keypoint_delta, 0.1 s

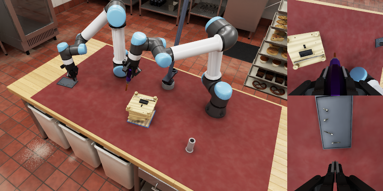R -529 1063 1281, 11 99 -6, 40 1 92, 2. L -74 824 1046, -21 97 13, -83 -24 50, 30. Camera 1143, 1 70 72, 100 -2 0

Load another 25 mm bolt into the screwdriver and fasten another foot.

R527502477524494492522494483 L501513488489491505471494516
